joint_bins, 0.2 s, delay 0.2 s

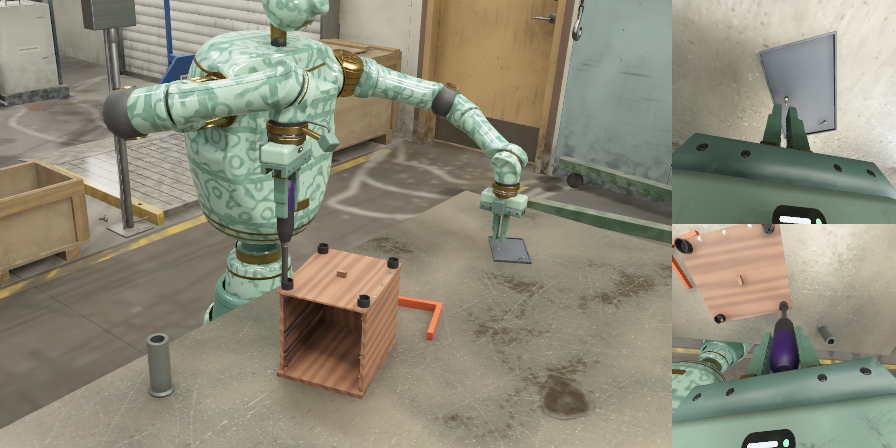R joints 121 66 -97 99 -125 128 -32, 464 -383 343, 0 -1 -100, 34 -94 1, 31. L joints 73 56 -85 81 -126 85 100, 508 391 42, 0 -1 -100, 99 14 0, 8. Torso joints 310. Base. Camera 1248 -1213 809, -58 71 -40, 77 64 3

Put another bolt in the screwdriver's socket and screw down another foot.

128 128 128 128 128 128 128 48 128 128 128 128 128 128 128 21 128 128 128 128
